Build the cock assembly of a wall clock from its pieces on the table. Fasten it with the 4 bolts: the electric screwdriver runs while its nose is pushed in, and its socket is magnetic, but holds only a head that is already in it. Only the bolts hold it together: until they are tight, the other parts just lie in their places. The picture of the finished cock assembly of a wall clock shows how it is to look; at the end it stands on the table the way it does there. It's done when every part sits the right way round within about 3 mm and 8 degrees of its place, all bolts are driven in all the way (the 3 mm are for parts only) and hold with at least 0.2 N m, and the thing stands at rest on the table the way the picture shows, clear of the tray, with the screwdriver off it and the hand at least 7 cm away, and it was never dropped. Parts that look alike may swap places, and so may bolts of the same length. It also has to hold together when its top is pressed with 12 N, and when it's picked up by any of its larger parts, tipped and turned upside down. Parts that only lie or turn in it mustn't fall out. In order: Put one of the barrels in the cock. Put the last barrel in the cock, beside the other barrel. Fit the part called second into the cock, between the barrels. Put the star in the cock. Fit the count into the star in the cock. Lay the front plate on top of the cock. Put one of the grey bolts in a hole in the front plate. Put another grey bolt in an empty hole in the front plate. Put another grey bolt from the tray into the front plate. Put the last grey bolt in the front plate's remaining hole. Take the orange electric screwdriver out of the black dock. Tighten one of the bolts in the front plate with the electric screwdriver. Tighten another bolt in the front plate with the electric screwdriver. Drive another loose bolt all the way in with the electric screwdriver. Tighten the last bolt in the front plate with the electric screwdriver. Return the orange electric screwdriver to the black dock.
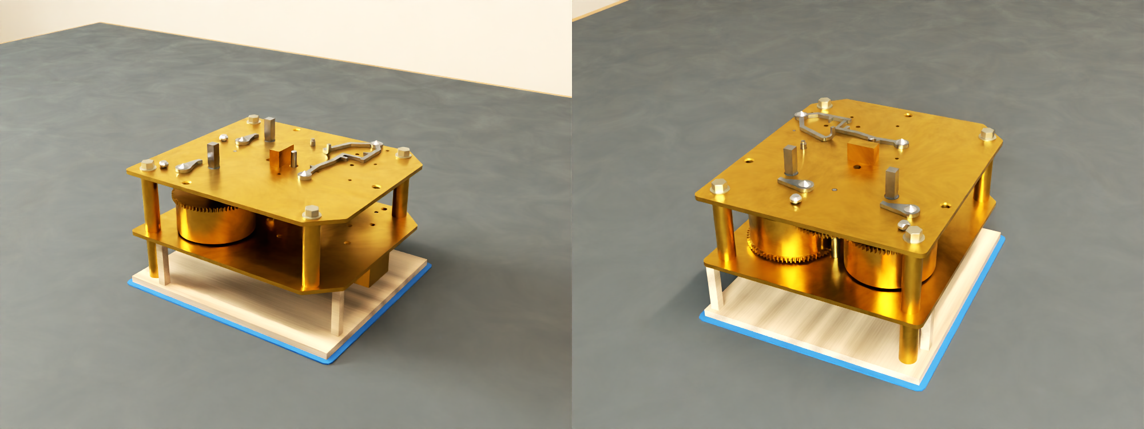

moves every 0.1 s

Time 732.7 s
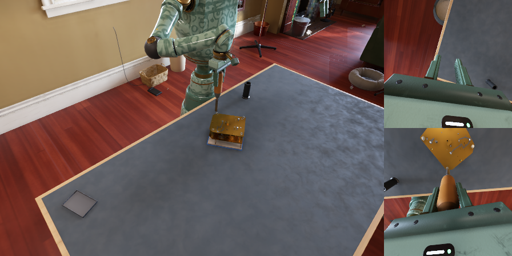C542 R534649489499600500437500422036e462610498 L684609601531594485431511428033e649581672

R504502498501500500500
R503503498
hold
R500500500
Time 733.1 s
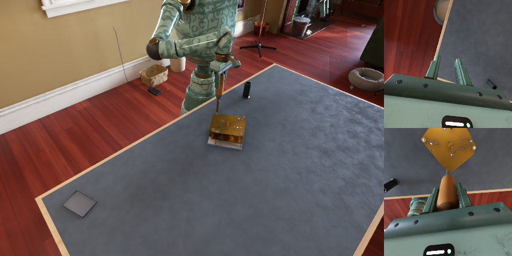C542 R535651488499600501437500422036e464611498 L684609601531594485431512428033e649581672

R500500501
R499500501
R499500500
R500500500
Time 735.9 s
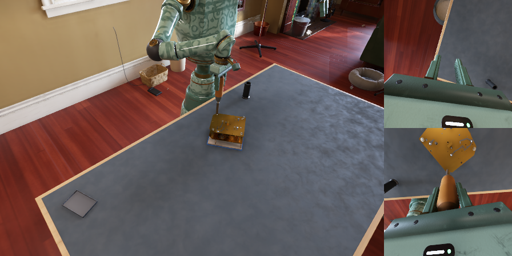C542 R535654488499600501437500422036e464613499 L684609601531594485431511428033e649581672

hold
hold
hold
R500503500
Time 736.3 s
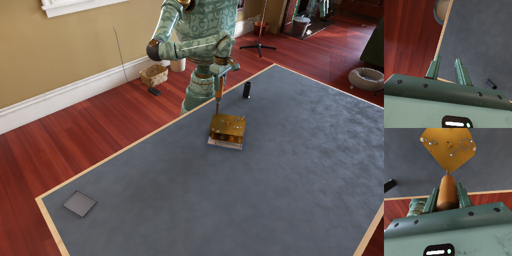C542 R535654488499600501437501422036e464613499 L684609601531594485431511428033e649581672

R500504500
hold
hold
R500503501
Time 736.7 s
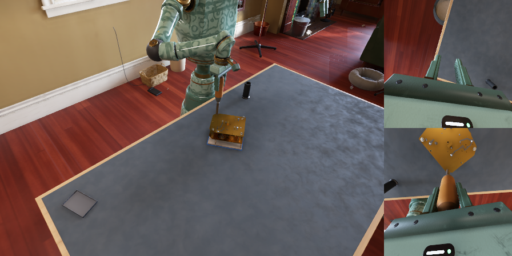C542 R535654488499600501437501422036e464613499 L684609601531594485431511428033e649581672

hold
hold
R500503500
hold
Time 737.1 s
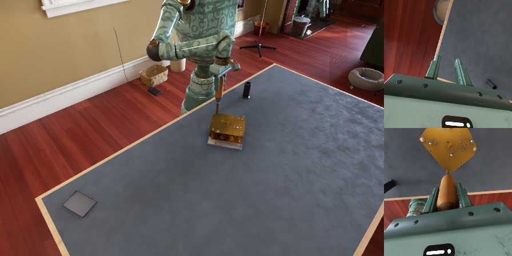C542 R535654488499600501437500422036e464613499 L684609601531594485431511428033e649581672

hold
hold
hold
hold
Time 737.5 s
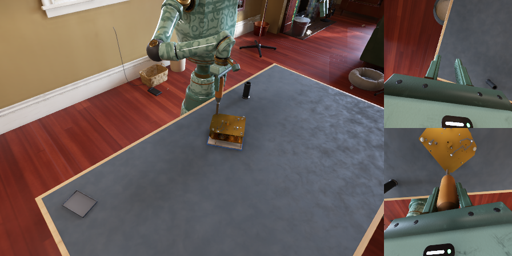C542 R535655488499600501437500422036e464613499 L684609601531594485431511428033e649581672

hold
hold
hold
hold
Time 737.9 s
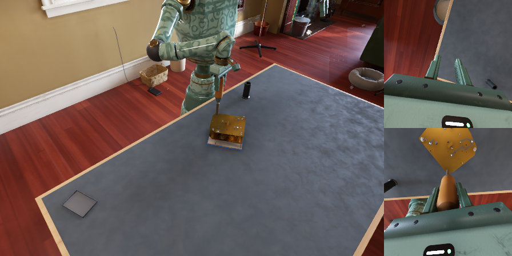C542 R535655488499600501438500422037e464613500 L684609601531594485431511428033e649581672

hold
hold
hold
hold
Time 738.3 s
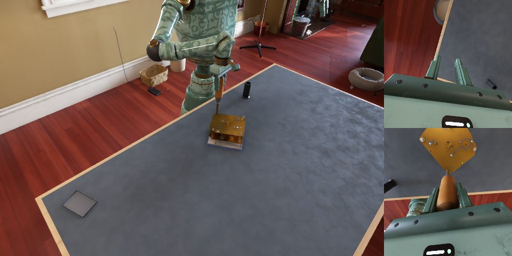C542 R535655488499600501437500422037e464613500 L684608601531594485431511428033e649581672

hold
hold
hold
hold
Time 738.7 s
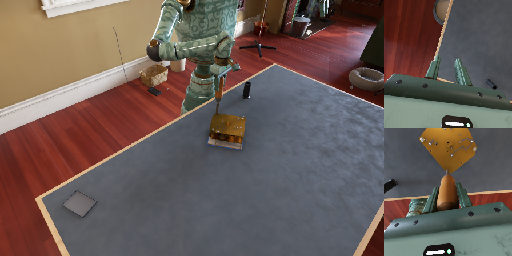C542 R535655488499600501437500422037e464613500 L684609601531594485431511428033e649581672

hold
hold
hold
hold
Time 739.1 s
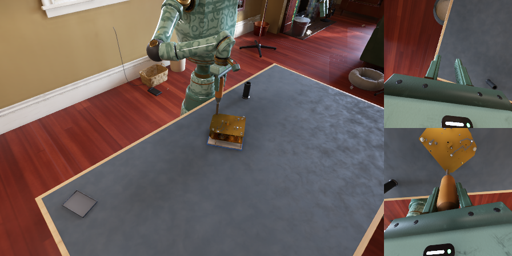C542 R535655488499600501437500422037e464613500 L684609601531594485431511428033e649581672

hold
hold
hold
hold
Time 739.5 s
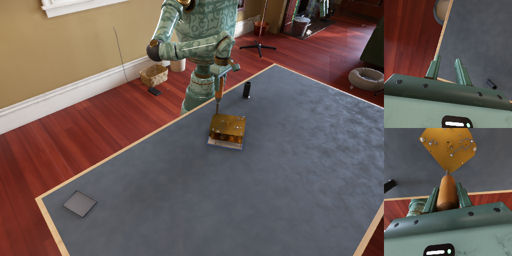C542 R535655488499600501437500422037e464613500 L684609601531594485431511428033e649581672

hold
hold
hold
hold
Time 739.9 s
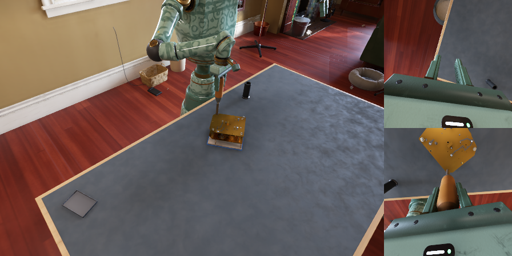C542 R535655488499600501437500422037e464613500 L684609601531594485431511428033e649581672

hold
hold
hold
hold
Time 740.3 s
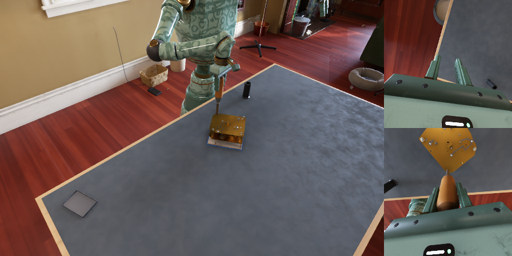C542 R535655488499600501437500422037e464613500 L684609601531594485431511428033e649581672

hold
hold
hold
hold
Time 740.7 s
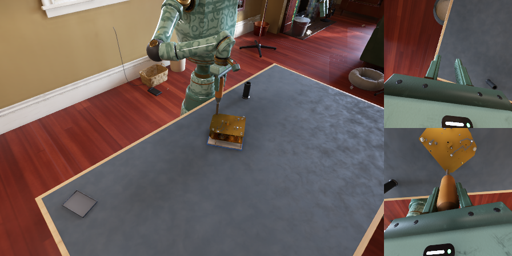C542 R535655488499600501437500422037e464613500 L684609601531594485431511428033e649581672

hold
hold
hold
hold
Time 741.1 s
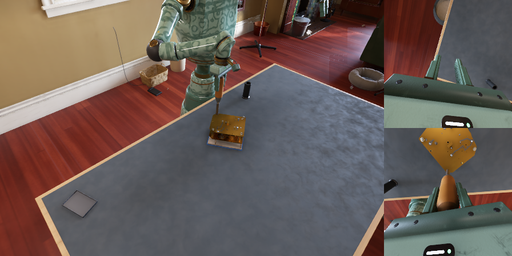C542 R535655488499600501437500422037e464613500 L684609601531594485431511428033e649581672

hold
hold
hold
hold
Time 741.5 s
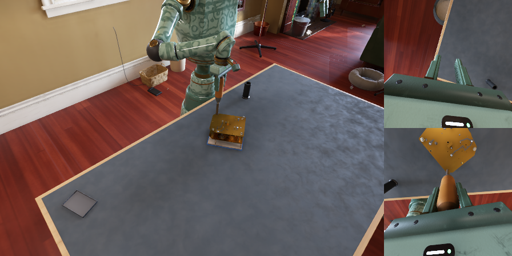C542 R535655488499600501437500422037e464613500 L684609601531594485431511428033e649581672

hold
hold
hold
hold
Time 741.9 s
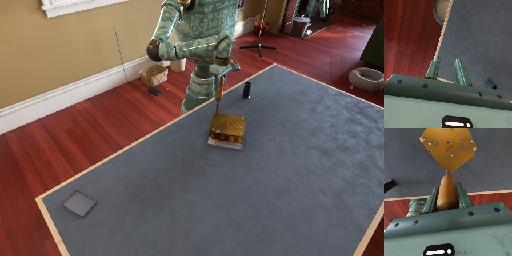C542 R535655488499600501437500422037e464613500 L684609601531594485431511428033e649581672

hold
hold
hold
hold
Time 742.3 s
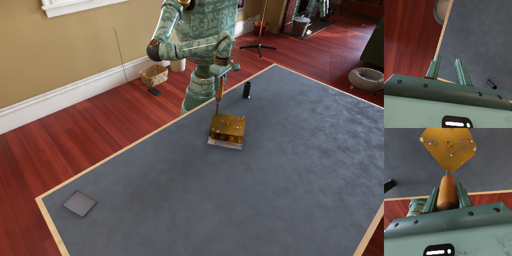C542 R535655488499600501437500422037e464613500 L684609601531594485431511428033e649581672

hold
hold
hold
R500499500
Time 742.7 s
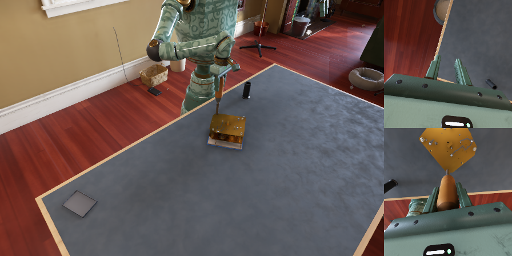C542 R535655488499600501437500422037e464613500 L684609601531594485431511428033e649581672

R500492501
R501485501
R501478502
R503478501
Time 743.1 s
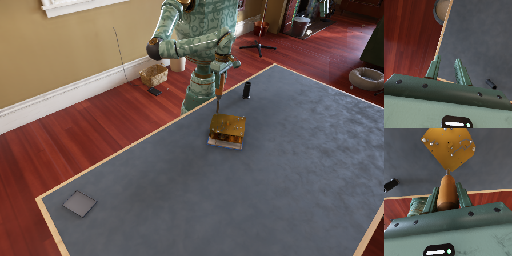C542 R536650488499600501437500422037e464610498 L684608601531594485431512428033e649581672

R511484498
R522490495
R535495494
R544497493
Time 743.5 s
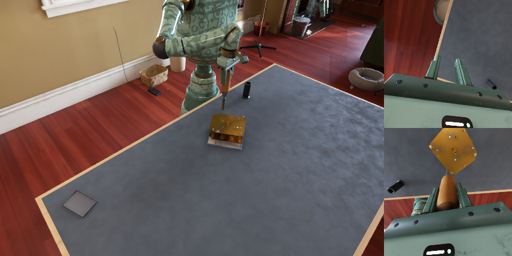C542 R544645486499600501437500422037e474609495 L684608601531594485431512428033e649581672

R546497493
R543497492
R535497493
R525499494e528505505
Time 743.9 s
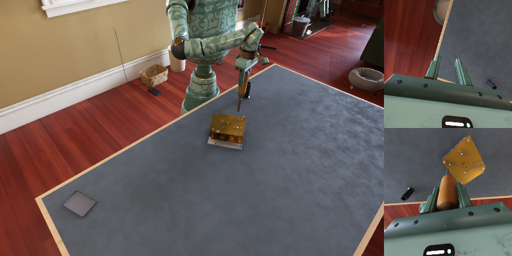C542 R562645483499600501437500422037e492609495 L684609601531594485431512428033e649581672

R513505496
R505509498
R501506499
hold
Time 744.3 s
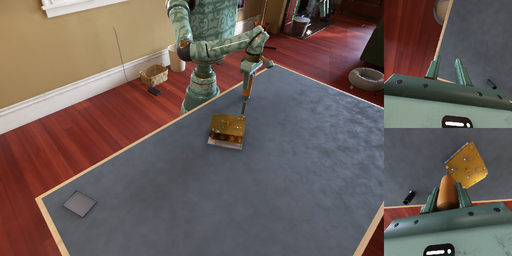C542 R566648481499600501437500422037e497612497 L684609601531594485431512428033e649581672

hold
hold
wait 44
R500499500
R501501499
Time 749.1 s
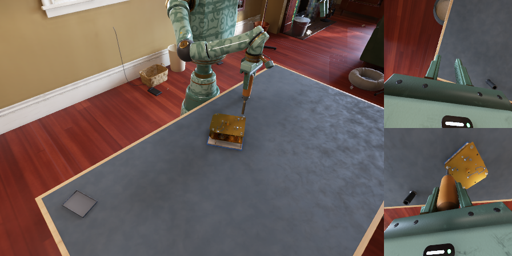C542 R566648481499600501437500422037e497612497 L684609601531594485431511428033e649581672

R503502499
R503503500
R502503500499500501500
R502503499
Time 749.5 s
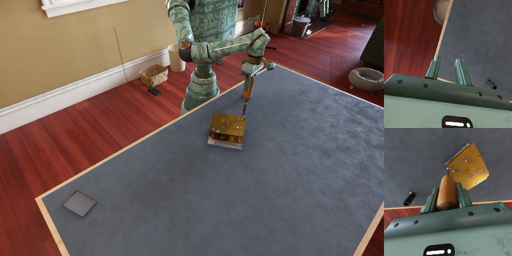C542 R567650481499600501437500422037e498613498 L684609601531594485431511428033e649581672

R502502499
R502502500
R501501500
R499500500
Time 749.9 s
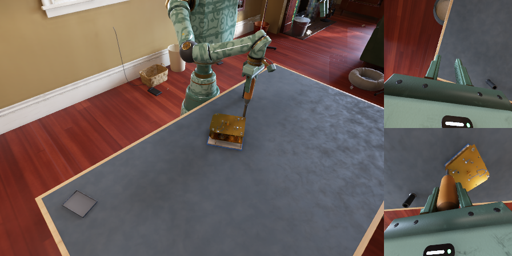C542 R568651480499600500437499422037e499614498 L684609601531594485431511428033e649581672

hold
R499499500
R500499500
hold
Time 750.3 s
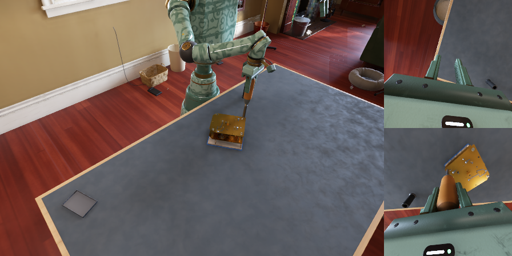C542 R568652480499600500437499422037e499614498 L684609601531594485431511428033e649581672

R500499501
R500499502
R499499502
R499499501
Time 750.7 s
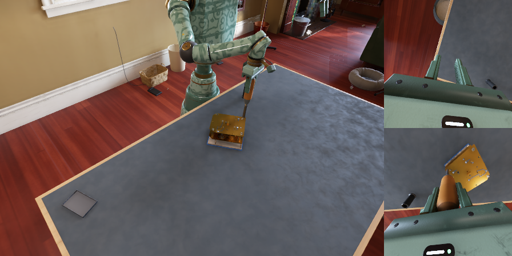C542 R568652480498600500437499422037e499614498 L684609601531594485431511428033e649581672

R500500500
R499501499
hold
R499500500
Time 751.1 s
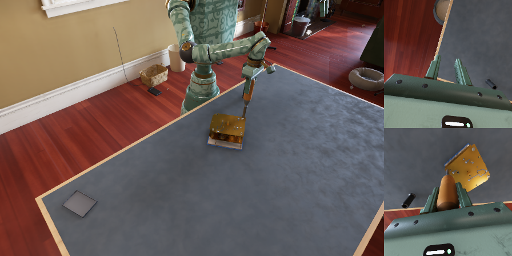C542 R568653480499600501437500422037e499615499 L684609601531594485431511428033e649581672

R499500500
R499501500
hold
hold
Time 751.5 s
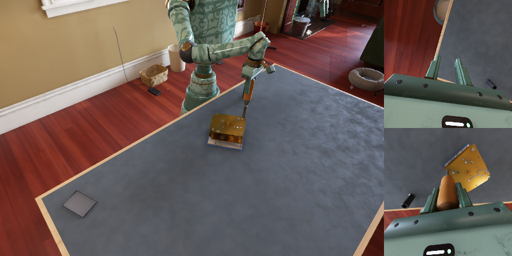C542 R568653480499600500437500422037e499615499 L684609601531594485431511428033e649581672

R499501500
R499502500
hold
R500502500
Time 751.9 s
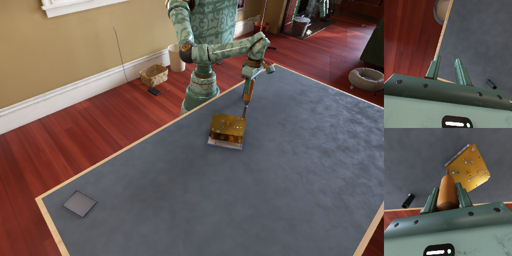C542 R568653480499600500437500422037e499615499 L684609601531594485431511428033e649581672

R499502500
R499502500
R499503500
hold
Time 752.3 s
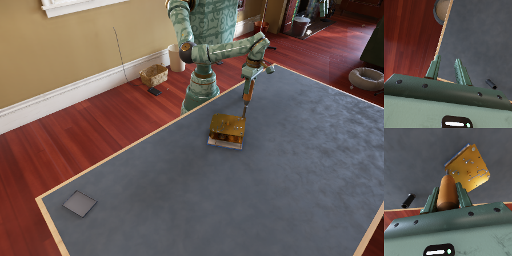C542 R568653480499600500437500422037e499615499 L684609601531594485431511428033e649581672

R500503500
hold
R500503500
hold
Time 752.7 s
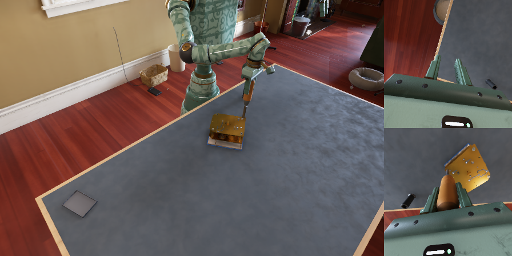C542 R568654480499600500437499422037e499616499 L684609601531594485431511428033e649581672

R499503500
R499504500
hold
R499504499
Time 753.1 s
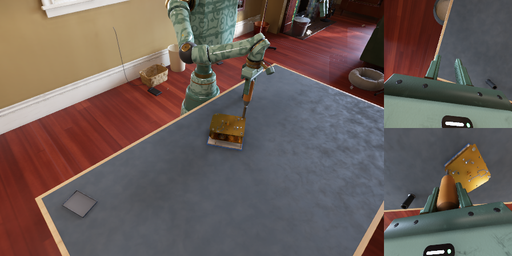C542 R568654480499600500437500422037e499616499 L684609601531594485431511428033e649581672

hold
hold
hold
hold
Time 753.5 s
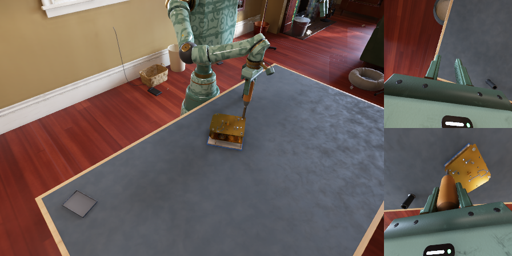C542 R568654480499600501437500422037e499616499 L684609601531594485431511428033e649581672

hold
hold
hold
hold
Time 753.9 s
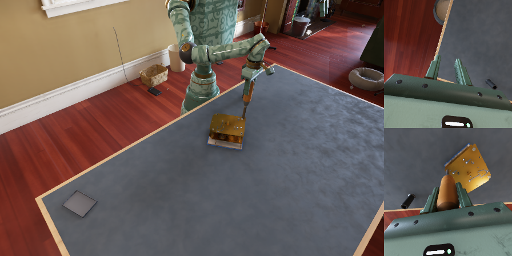C542 R568655480499600501437500422037e499616499 L684609601531594485431511428033e649581672

hold
hold
hold
hold
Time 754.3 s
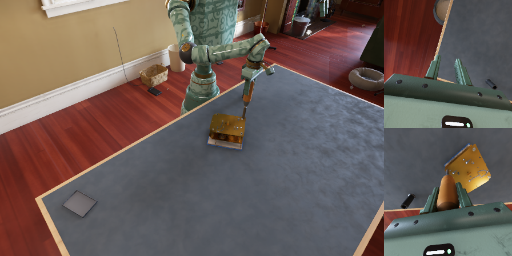C542 R568655480499600501438500422037e499616499 L684609601531594485431511428033e649581672

hold
hold
hold
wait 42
R500499500
